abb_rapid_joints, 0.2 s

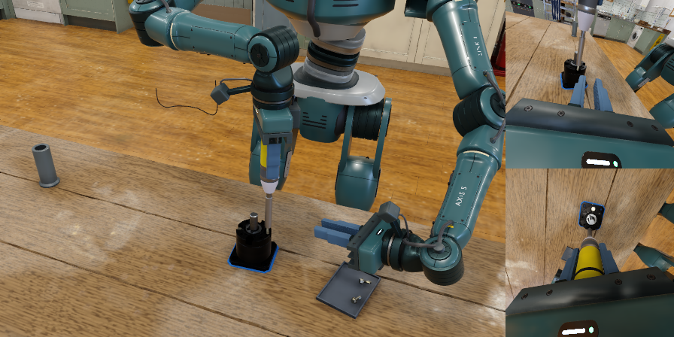R joints 77 7 -82 80 -104 94 -49, 467 30 220, 0 1 -100, -86 -50 0, 34. L joints 42 29 -56 43 -47 90 -115, 464 138 107, -25 -95 -20, -97 26 0, 16. Torso joints 465. Base. Camera 1140 262 676, -78 -31 -55, -37 93 1
T_ROB_R: MoveAbsJ [76.6,7.2,-81.6,79.9,-104.2,93.9,-48.9], vmax, fine, tool0;
T_ROB_R: g_MoveTo 34.1;
T_ROB_L: MoveAbsJ [42.5,28.5,-55.7,43.2,-46.6,90.3,-115.0], vmax, fine, tool0;
T_ROB_L: g_MoveTo 16.3;
Set_torso [465.1];
Set_base [0.0,0.0,0.0];

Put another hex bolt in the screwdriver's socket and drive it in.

T_ROB_R: MoveAbsJ [76.7,7.3,-81.6,80.1,-104.3,93.9,-48.7], vmax, fine, tool0;
T_ROB_R: g_MoveTo 22.4;
T_ROB_L: MoveAbsJ [42.5,28.5,-55.7,43.3,-46.6,90.3,-115.0], vmax, fine, tool0;
Set_base [-0.2,0.2,0.0];
